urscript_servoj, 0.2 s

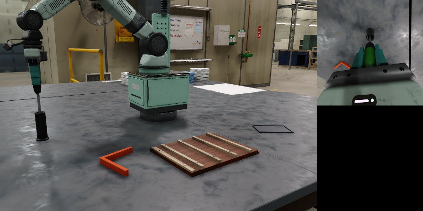R joints 95 43 18 85 -15 54 -151, 65 -579 239, 0 1 -100, -98 21 0, 29. Camera 1164 -663 371, -85 48 -22, 50 87 0
servoj([1.6580, 0.7562, 0.3183, 1.4808, -0.2633, 0.9500, -2.6284])
rq_move(176)

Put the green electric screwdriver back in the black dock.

servoj([1.6477, 0.8094, 0.3000, 1.5100, -0.2846, 0.8648, -2.6124])
rq_move(254)
